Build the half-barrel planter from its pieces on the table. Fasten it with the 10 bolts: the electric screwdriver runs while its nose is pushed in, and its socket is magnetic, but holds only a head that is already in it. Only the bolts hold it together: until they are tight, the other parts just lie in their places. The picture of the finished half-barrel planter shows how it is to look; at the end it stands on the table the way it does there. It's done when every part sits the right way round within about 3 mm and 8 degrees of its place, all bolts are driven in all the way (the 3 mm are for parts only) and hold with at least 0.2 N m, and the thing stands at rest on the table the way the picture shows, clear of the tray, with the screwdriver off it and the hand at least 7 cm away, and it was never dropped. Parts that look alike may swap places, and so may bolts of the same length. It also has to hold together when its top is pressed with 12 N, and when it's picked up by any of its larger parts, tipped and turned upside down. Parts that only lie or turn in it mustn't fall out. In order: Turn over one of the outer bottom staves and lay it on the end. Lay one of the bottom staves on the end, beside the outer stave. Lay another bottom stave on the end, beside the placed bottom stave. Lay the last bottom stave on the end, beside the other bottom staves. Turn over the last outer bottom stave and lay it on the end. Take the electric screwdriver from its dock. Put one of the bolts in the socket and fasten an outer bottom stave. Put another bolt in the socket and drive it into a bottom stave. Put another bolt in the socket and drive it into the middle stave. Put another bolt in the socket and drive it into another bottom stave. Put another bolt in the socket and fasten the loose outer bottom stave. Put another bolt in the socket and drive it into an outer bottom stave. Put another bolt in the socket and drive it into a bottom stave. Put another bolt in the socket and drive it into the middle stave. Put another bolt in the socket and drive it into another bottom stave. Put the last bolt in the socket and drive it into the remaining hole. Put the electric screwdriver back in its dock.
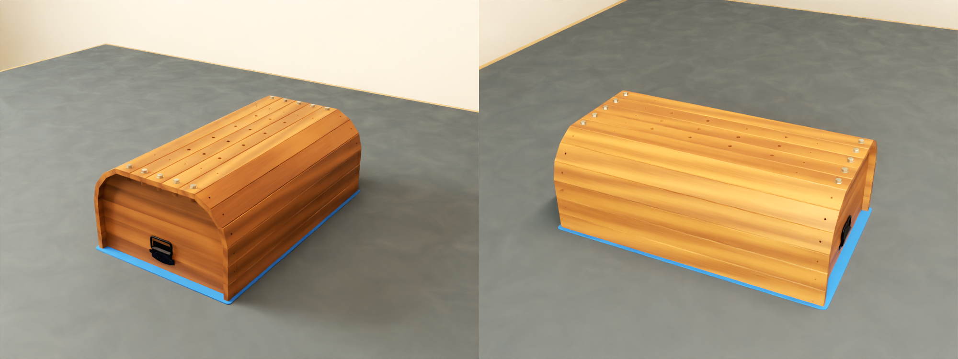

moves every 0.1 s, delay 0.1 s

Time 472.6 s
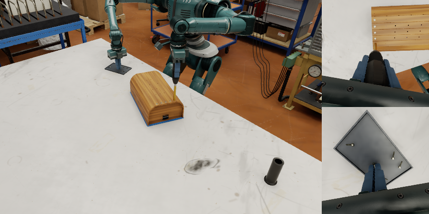C536 R434699622501600499584500555002e422608687 L518639503500600500490500599031e589592528

R501498500
R501496499 L501499501
R500493499500499500500e500493498 L501498501
R501490498499496499500 L501497501
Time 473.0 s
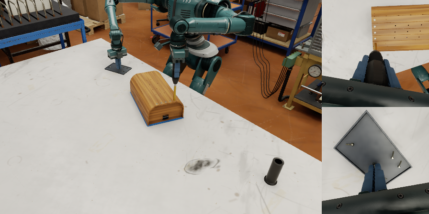C536 R435699622501600499584500555002e422607687 L518639503500600500490500599031e589592528

R502488496497491498500 L501495501
R503488495494484497500 L501492502
R504488493491478495500 L500489503
R506488492488471495500 L496485507
